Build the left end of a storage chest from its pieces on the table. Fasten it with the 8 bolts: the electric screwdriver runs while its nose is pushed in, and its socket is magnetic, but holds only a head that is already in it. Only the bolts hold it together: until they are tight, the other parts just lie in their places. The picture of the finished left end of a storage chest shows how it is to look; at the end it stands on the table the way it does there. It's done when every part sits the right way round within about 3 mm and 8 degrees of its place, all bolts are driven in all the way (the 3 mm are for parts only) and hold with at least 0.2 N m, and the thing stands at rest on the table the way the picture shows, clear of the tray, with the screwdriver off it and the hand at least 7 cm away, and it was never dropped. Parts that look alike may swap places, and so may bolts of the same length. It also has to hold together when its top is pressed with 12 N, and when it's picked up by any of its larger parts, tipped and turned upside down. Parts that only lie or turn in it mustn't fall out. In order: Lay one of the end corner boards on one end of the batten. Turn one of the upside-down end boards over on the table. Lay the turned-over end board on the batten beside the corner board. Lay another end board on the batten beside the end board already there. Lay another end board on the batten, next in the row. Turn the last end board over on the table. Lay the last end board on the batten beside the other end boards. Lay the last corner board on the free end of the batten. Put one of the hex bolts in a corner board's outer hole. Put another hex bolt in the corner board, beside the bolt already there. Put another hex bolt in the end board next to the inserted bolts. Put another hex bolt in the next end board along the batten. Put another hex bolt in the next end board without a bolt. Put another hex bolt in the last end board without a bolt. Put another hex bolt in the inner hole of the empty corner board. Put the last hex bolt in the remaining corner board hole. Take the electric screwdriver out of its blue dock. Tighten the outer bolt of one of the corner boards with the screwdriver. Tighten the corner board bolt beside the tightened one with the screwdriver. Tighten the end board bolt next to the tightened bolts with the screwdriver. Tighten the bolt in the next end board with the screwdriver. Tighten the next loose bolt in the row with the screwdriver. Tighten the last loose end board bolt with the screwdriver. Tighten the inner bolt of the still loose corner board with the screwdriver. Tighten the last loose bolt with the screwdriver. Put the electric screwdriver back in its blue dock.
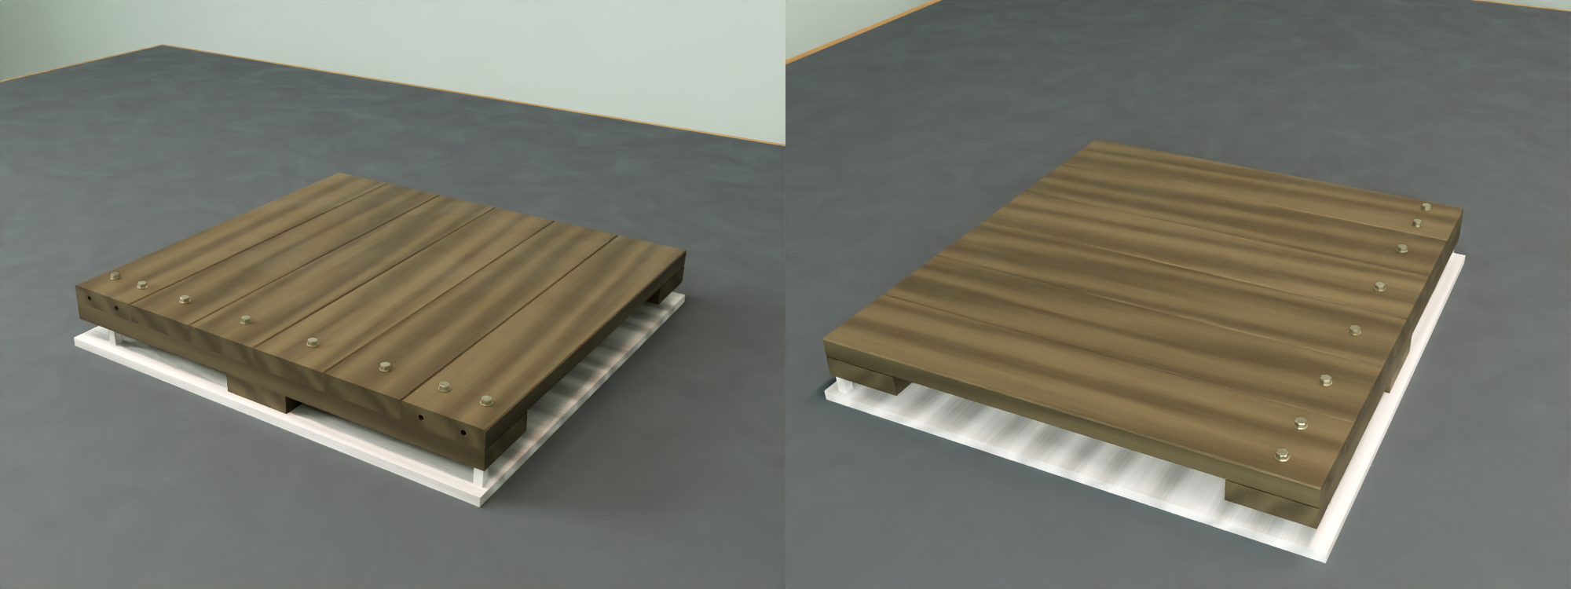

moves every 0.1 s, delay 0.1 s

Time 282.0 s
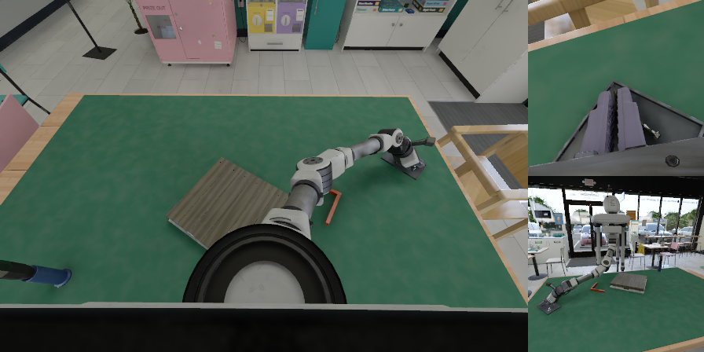C558 R656666367581558493492500400006e533617322

R500476500
R498465500500499501500
R486462500500498503500
R472466501500496506500
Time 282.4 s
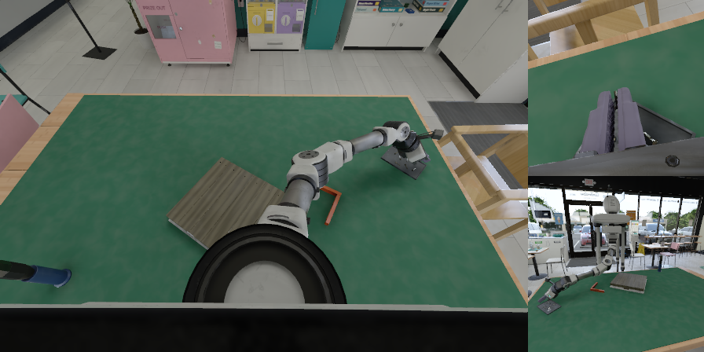C558 R656656367581559495493500400006e530614325

R458479500500493509500
R451492499500492511500
R447500499499492511500
R446501499499492511500
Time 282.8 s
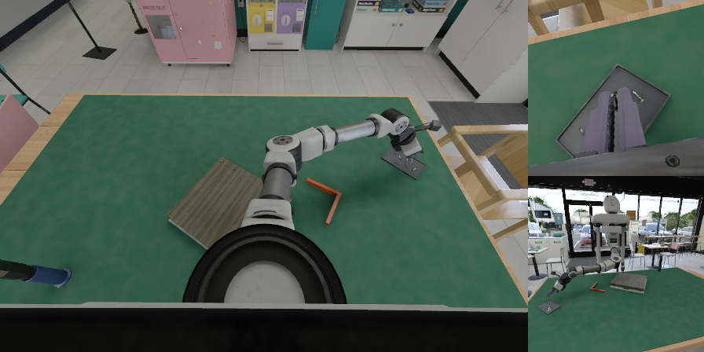C558 R639648367573568502503501400006e513608332

R446501499499492512500
R446500499498492512500e462491503
R447500499497491512500
R446501499497491512500
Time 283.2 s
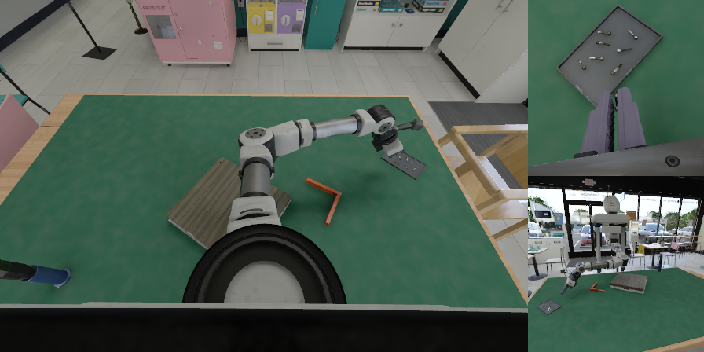C558 R617648366561579509514500401006e495604335

R446500500498492512500
R446500501497492512500
R446500500496492512500
R446500500496491511500
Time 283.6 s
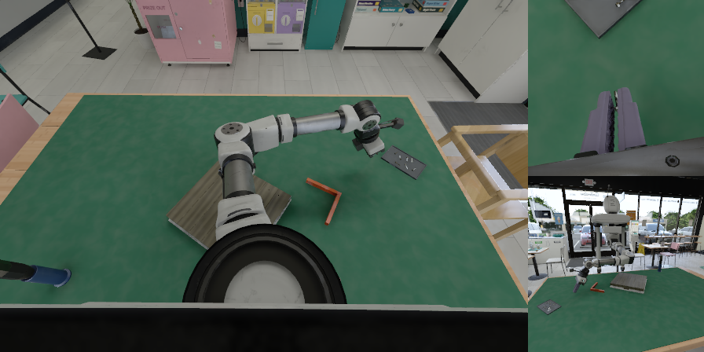C558 R595648366546588513526500404006e481599334

R446500499496491511500
R446501499496492511500
R447500499495492511500
R447500500495492511500
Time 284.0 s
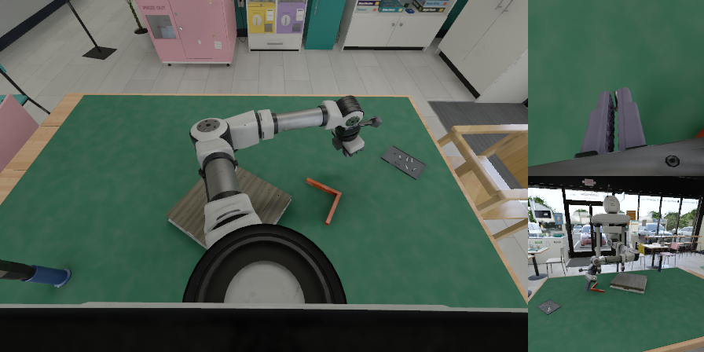C558 R573649366531594513538500407006e469594332

R447500500494491511500
R446500500494491511500e477490490
R446499499494491511500
R446499499494492510500
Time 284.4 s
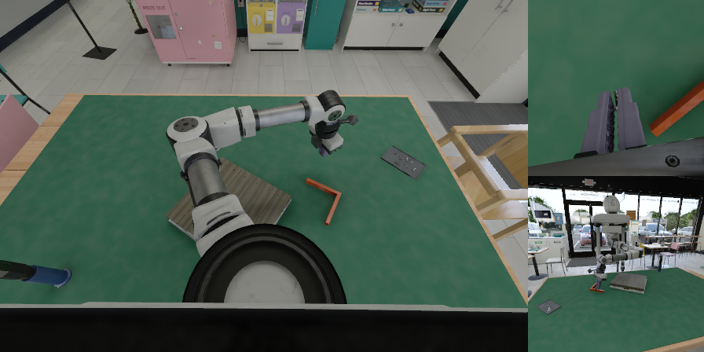C558 R551649366516598509549500413006e458590328

R447500499493492510500
R447500500493492510500
R447500500493491510500
R446500500493491509500e481493487
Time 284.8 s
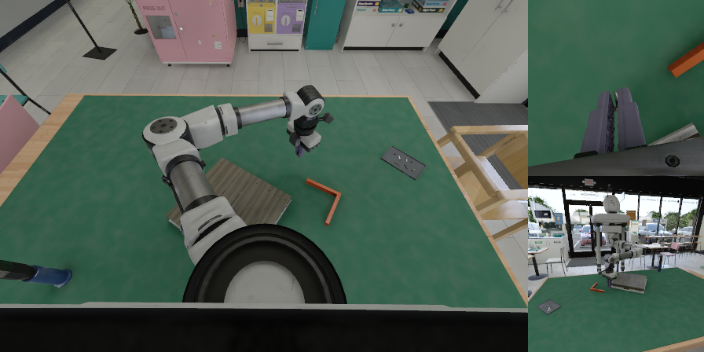C558 R530649366502600501559500419006e449585323

R446500500492491509500
R446499499492492509500
R446499499492492509500
R446499499492492508500
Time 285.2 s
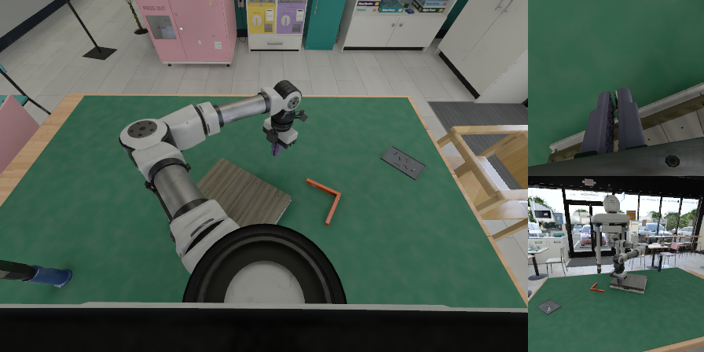C558 R508649366490599490568499427006e442582318

R447500500492491508500
R447500500492491508500
R447500500491491508500
R447499500491492507500e494485494
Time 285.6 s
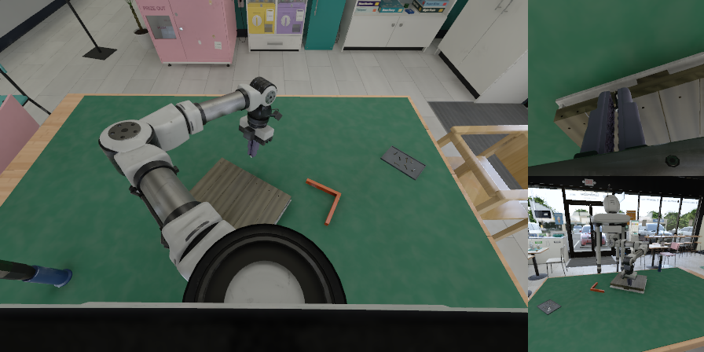C558 R486649366482595477577499436006e436579314

R449500500491492507500
R452500500492493506500e499483498
R461502499493494505500e501485500
R471500500495495504500
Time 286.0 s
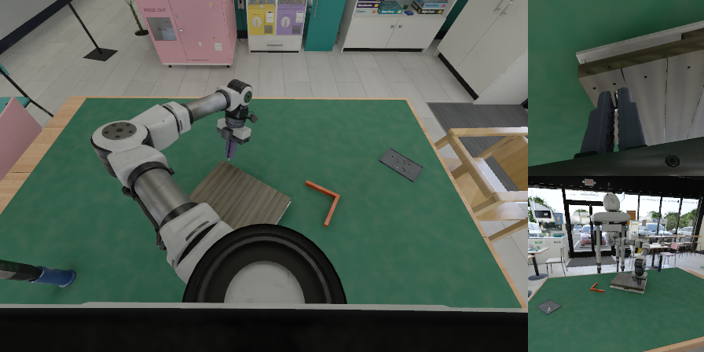C558 R466654365477590463584499445006e434578312

R483506500497497503500
R490512500
R496513501
R499512500500500500500
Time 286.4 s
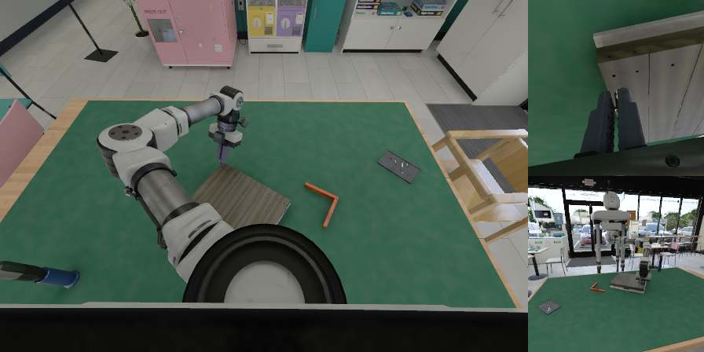C558 R459660365475587458586499448006e435579312

R501507500
hold
hold
R500500500
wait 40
R500501500
R501502500499500499500
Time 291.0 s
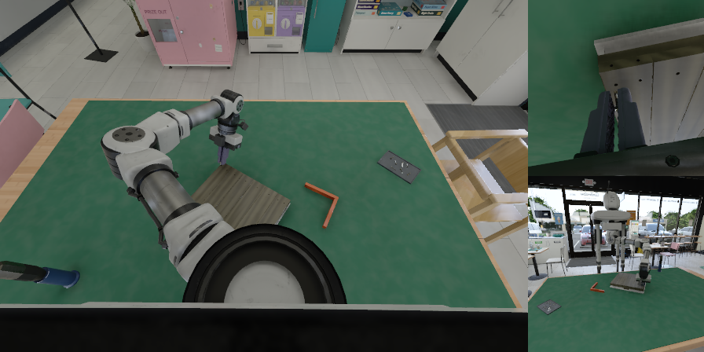C558 R459662366475587458586499448006e435581312

R501503499
R501503499
R500503500
R500503500
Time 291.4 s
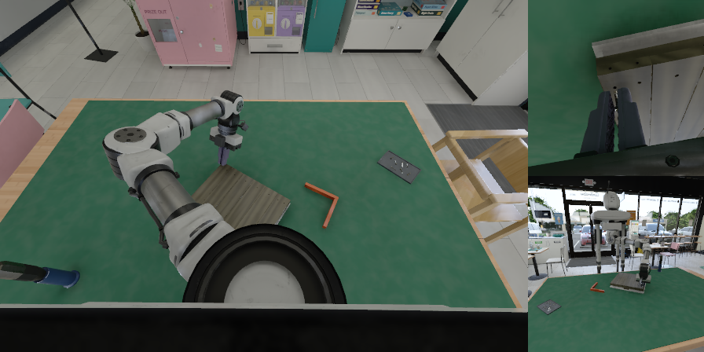C558 R459663365476587457586498448006e436582313

R500503500
R500503500
hold
R500502500
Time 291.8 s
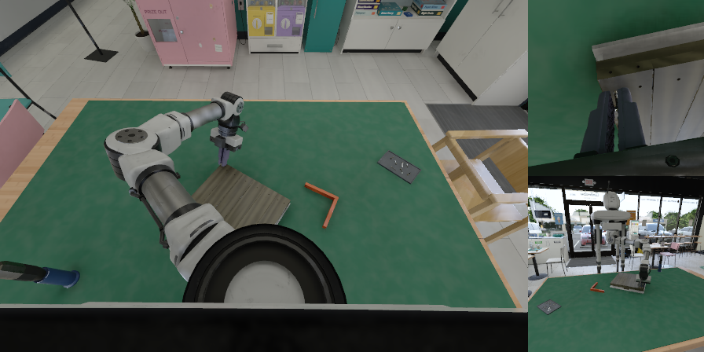C558 R459664365476587457586498448006e436582313

hold
R500501500
hold
hold
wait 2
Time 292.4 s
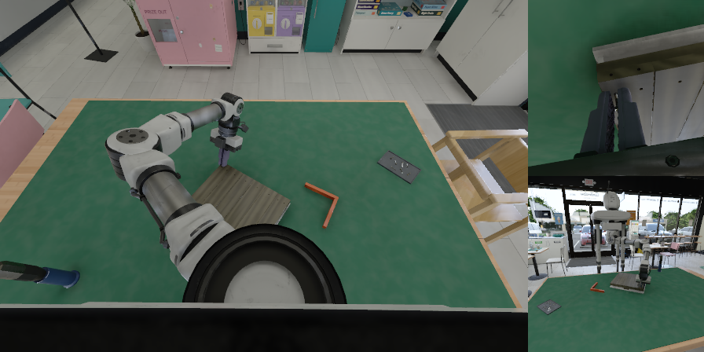C558 R459665365476587457586498448006e436583313

hold
R500501500
R500502500
R500502500
R500502500500500500514
R500501500500500500507
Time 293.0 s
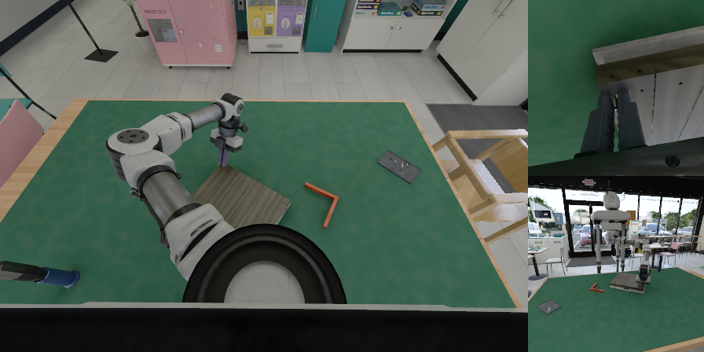C558 R459666365476587457586498448006e436583313

hold
hold
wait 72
R500499500
R500494500
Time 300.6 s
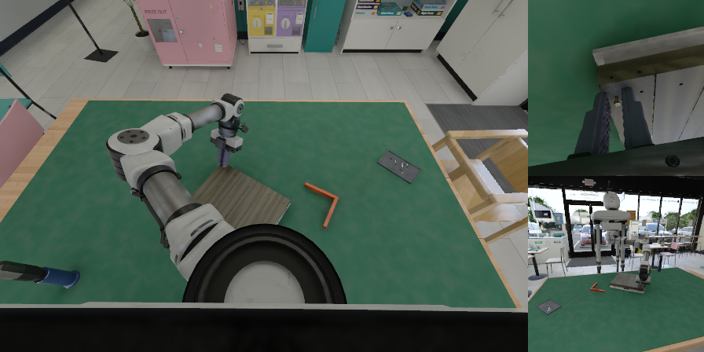C558 R459666365476587457586498448013e436583313

R502489500
R510483501502501500500
R522481502505502499500
R536487504507502497500
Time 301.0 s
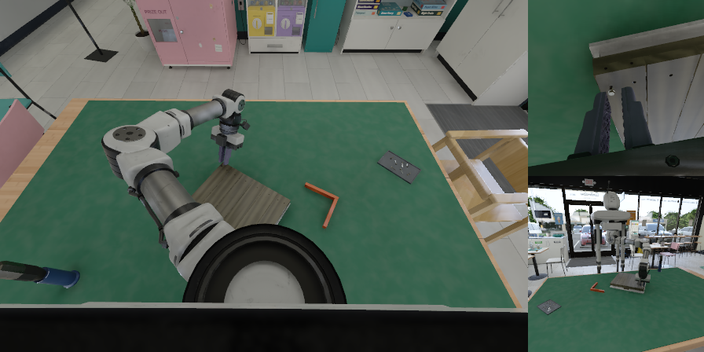C558 R462661366476588459585499448013e436581313

R547495504508503495500
R553500505509504493500
R553501506509504493500
R553500506509503493500
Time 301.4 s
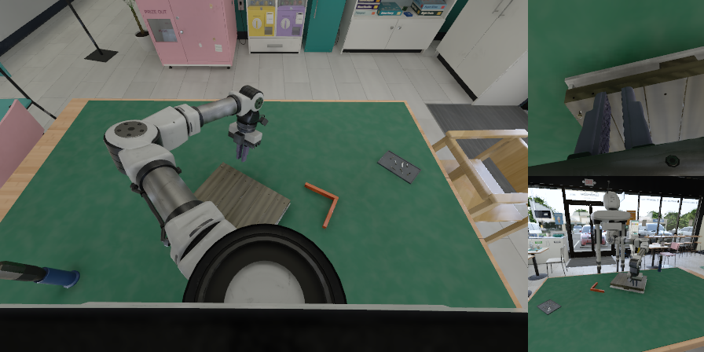C558 R480658367481594471583499444013e437579314

R554500505509503493500e511508509
R554500504509504493500
R554501504509504493500
R553500505509503493500
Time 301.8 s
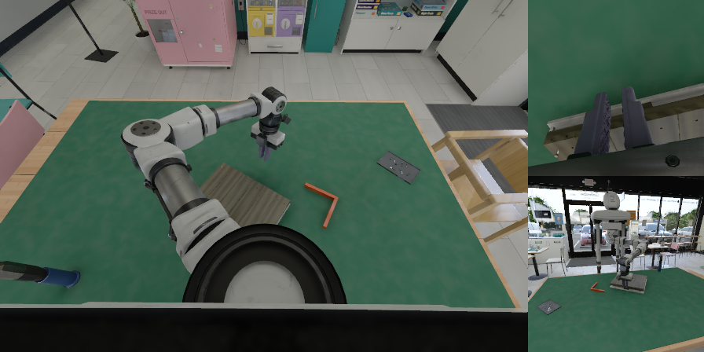C558 R502659369489598484580499439013e442582318

R553500505509503493500
R553500505509504493500
R554500505509504493500
R553500505509504492500
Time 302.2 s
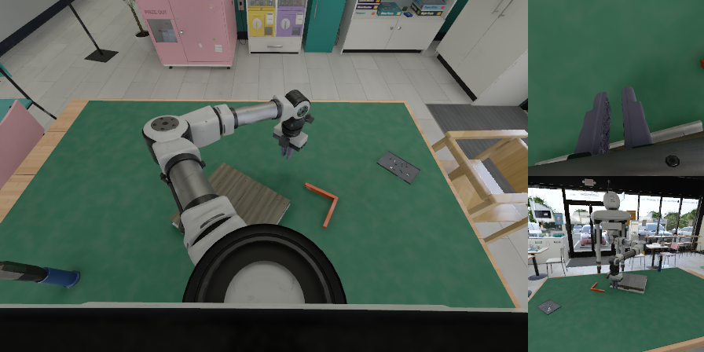C558 R524659371497600497576500435013e449584324

R553500504509504492500e521511511
R553500505509504492500
R553499506508503492500
R553499506508503492500
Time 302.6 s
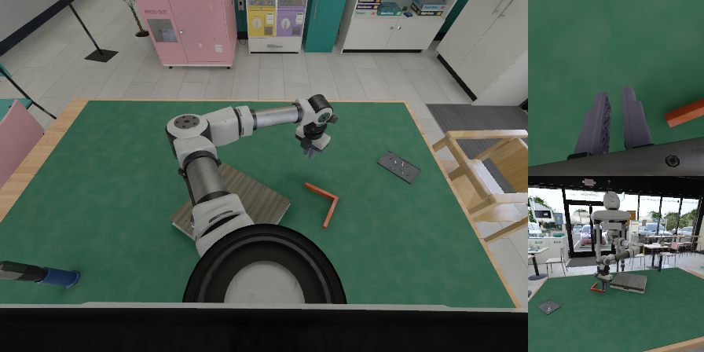C558 R546658373508599509573500431013e458588329

R553500505508504492500
R553501505508504492500
R552500505508504492500
R553500505508504491500
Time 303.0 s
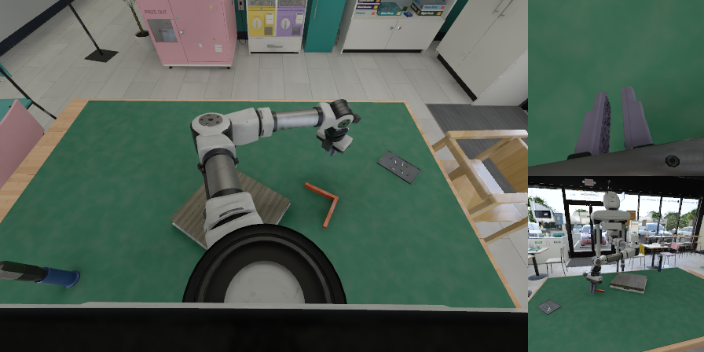C558 R568658376520596518569500428013e470591333

R553500505508503491500
R554500505508503491500
R554500504508504492500
R553500505508504491500
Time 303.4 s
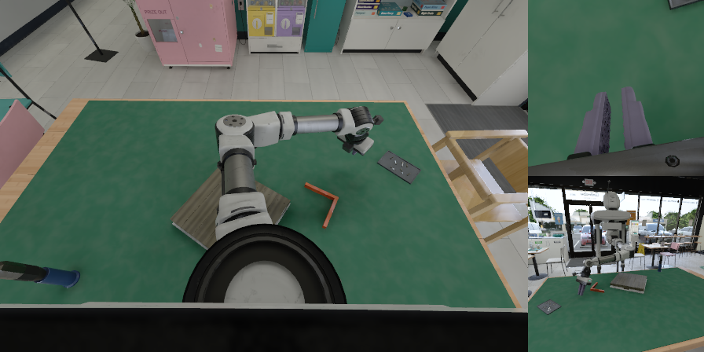C558 R590658377532591527565499424013e482594336

R552500505508504491500
R552500505508503491500
R553500505507503491500
R553500506507504491500
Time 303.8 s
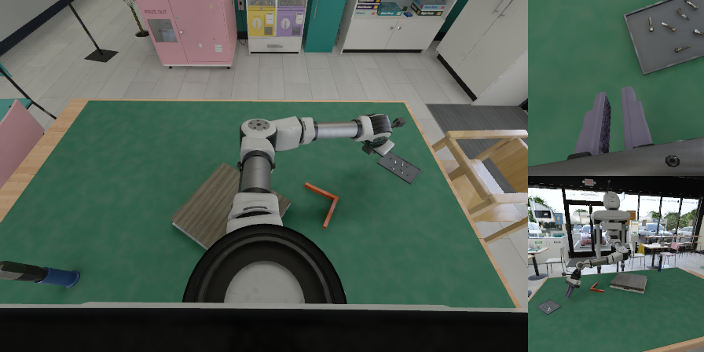C558 R611658379544583534561500421013e496598336

R552500506507504491500
R546501505507503492500
R539503504506502493500
R528510504504502494500
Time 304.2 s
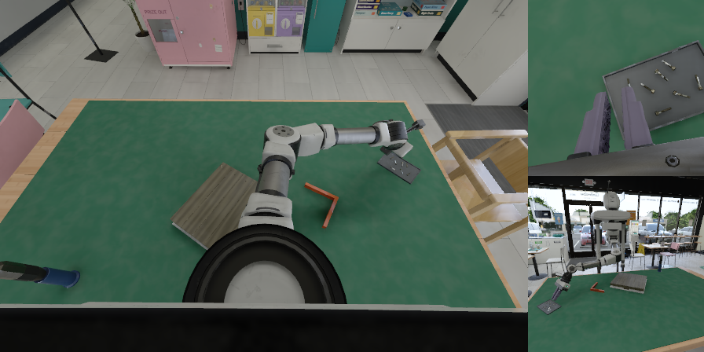C558 R631659381555574539557500418013e511602335

R518517503503502496500
R508524502
R503526501501500499500
R500523501
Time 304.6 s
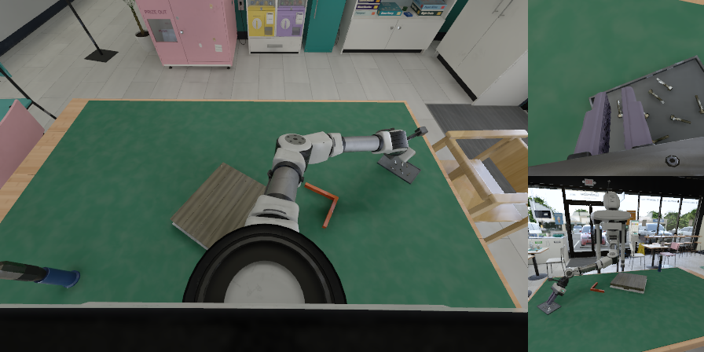C558 R638666382559570540556501417013e518606332

R500517500
R500509500
hold
hold
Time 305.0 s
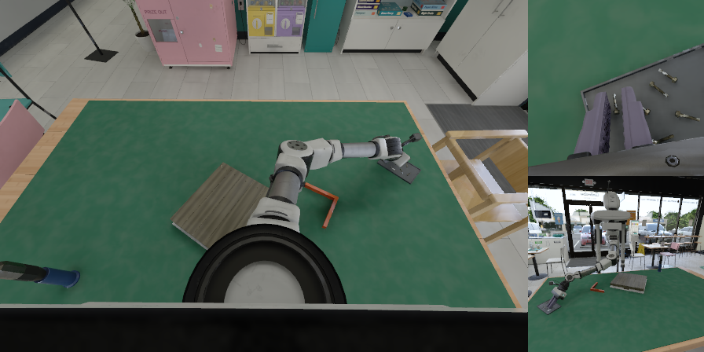C558 R638672382559570540556500417013e519610330

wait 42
R499501501
R498502502
R499504502
R500504501
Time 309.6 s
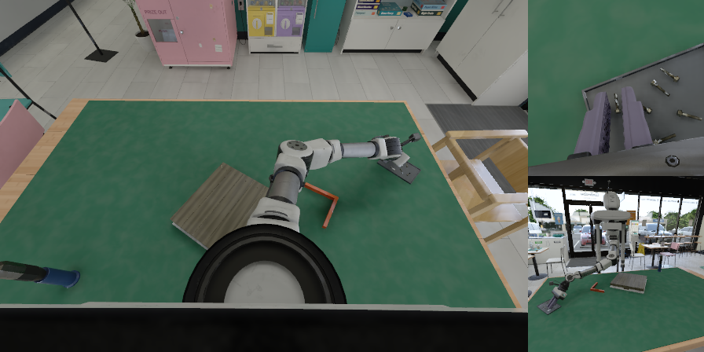C558 R638672382559570540556500417013e519610330

R500505500
R500504500
R500504500
hold
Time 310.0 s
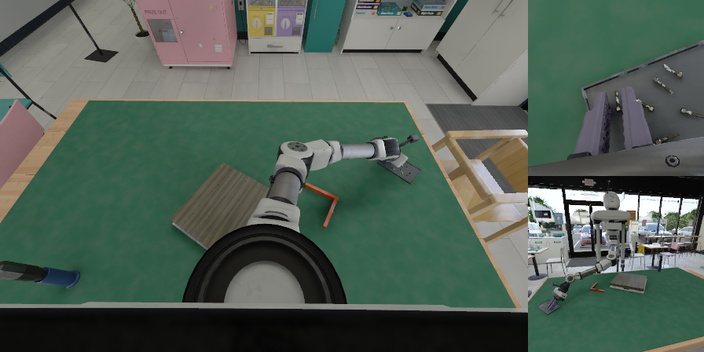C558 R638674383559570540556500417013e520611330

R500502500
R500502500
R500503500
hold
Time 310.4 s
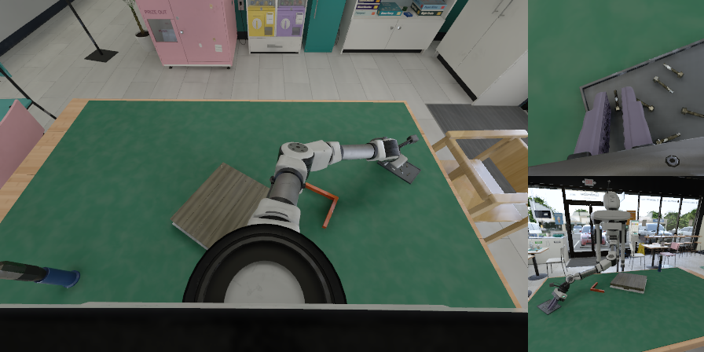C558 R638675383559570540556500417013e520612329

R500502500
R500503500
R500500500
hold
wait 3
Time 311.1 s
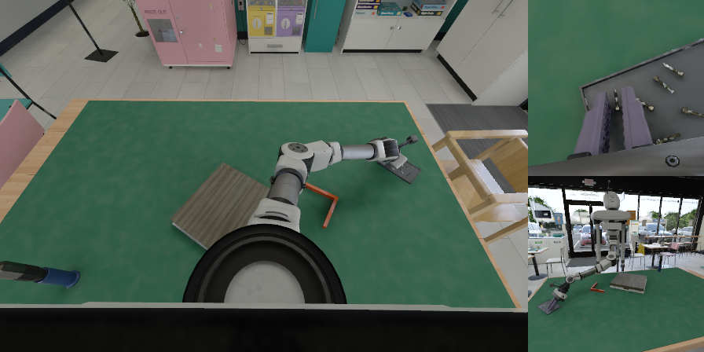C558 R638675383559570540556500417013e520612329

hold
R500499500500500500487
hold
hold
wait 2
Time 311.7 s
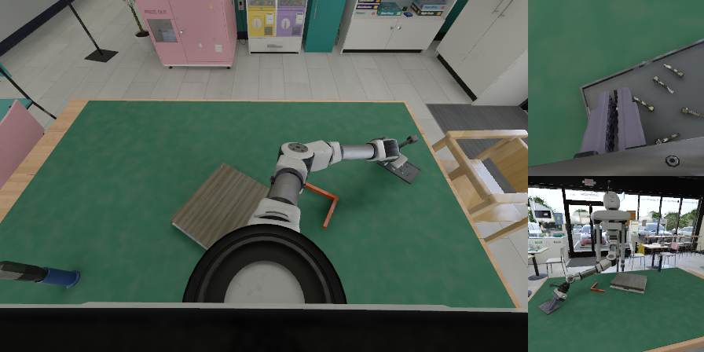C558 R638675383559570540556500417006e520612329

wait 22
R500498500
R500493500
R499484500
R499471501
R494463501499499501500
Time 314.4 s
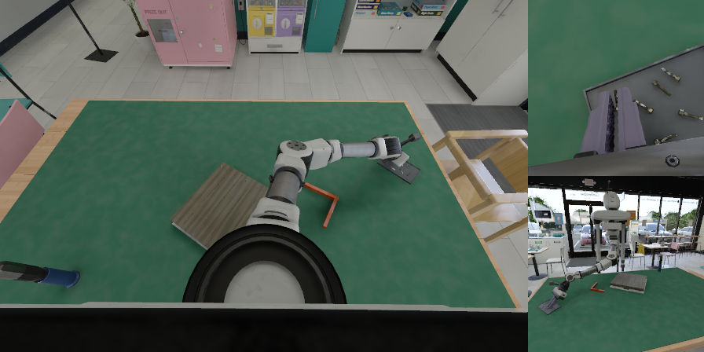C558 R637671383559570540556500417006e519611330

R481463498497498504500
R466472496495497507500
R455485494493497509500
R450496493492497510500
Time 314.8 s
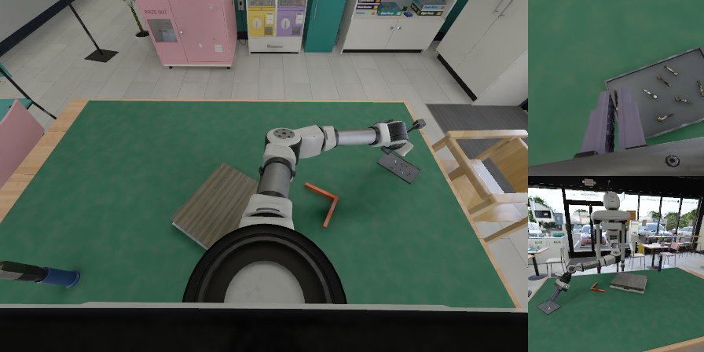C558 R628657382553575539559500419006e511604334

R448501493492497511500e466487505
R447501493492496511500
R447501494491496511500
R447501494491496510500
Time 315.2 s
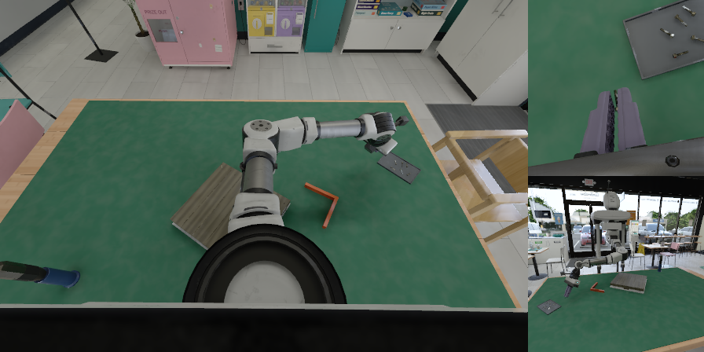C558 R607657379540585533563500422006e497599336

R447501493491496510500
R446501493491496510500
R446502493490497510500
R446503493490497510500
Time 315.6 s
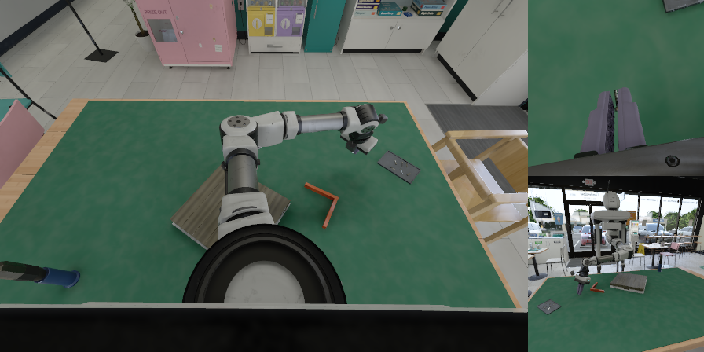C558 R586657376527593524567500426006e485595336

R447502494491496510500
R448501494491496510500
R448501494490496510500
R447500494490496510500
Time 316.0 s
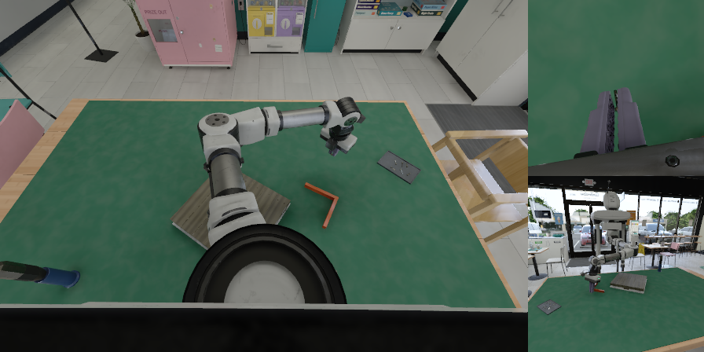C558 R564657374513598513571500429006e473592334

R447500493490496509500
R447500494490496509500
R447500494490497509500
R447500494490497509500
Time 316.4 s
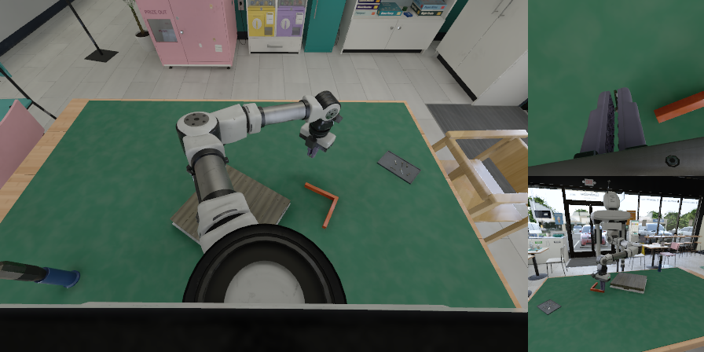C558 R543657371500600500574500433006e463588331

R447500494490496509500
R447500494490496509500
R447500493490496508500
R447500493489496508500e482498489
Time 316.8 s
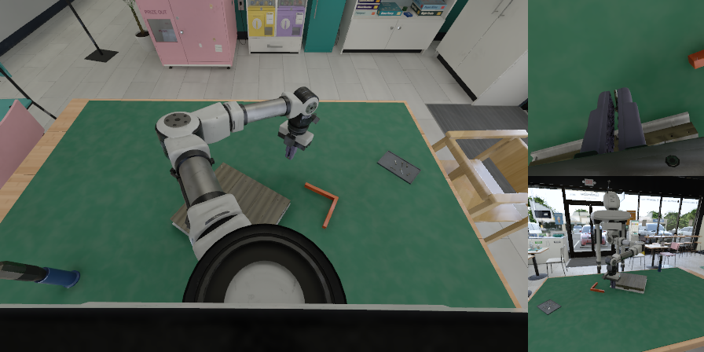C558 R521657369489598486578500437006e455585327

R447500494489496508500
R448501494489496508500
R448500494490496508500
R448500493490497508500e489485493
